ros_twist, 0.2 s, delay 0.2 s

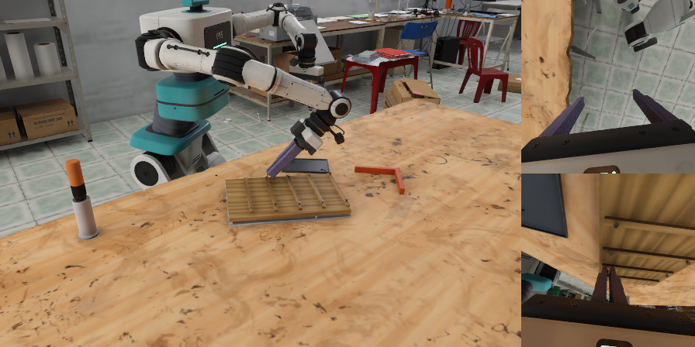R 429 -285 53, -60 -30 -74, 43 -90 2, 6. L 376 299 62, 0 1 -100, -97 23 0, 116. Base. Camera 751 -1279 580, -30 84 -45, 94 34 0

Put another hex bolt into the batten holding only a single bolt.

right_twist: {linear: {x: -0.003, y: -0.007, z: -0.020}, angular: {x: 0.00, y: 0.00, z: 0.00}}
right_gripper: {position: 0.000}
left_twist: {linear: {x: 0.000, y: 0.000, z: 0.000}, angular: {x: 0.00, y: 0.00, z: 0.00}}
left_gripper: {position: 0.116}
cmd_vel: {linear: {x: 0.000, y: 0.000}, angular: {z: 0.00}}
